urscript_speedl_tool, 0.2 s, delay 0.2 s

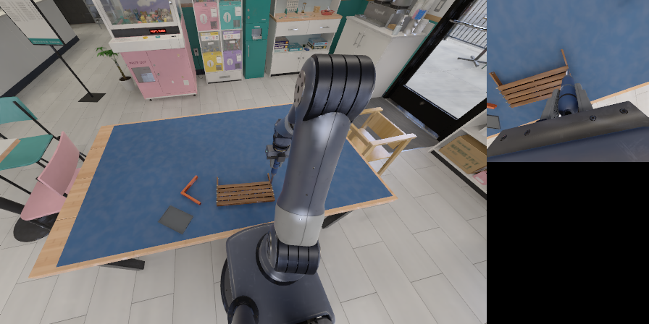R 155 629 456, 0 100 0, 100 0 9, 30. Base. Camera 835, 0 80 60, 100 0 0

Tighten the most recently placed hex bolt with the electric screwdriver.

speedl(in_tool([0.000, 0.000, 0.000, 0.00, 0.00, 0.00]), a=5)
rq_move(255)
set_base([0.000, 0.000, 0.00])
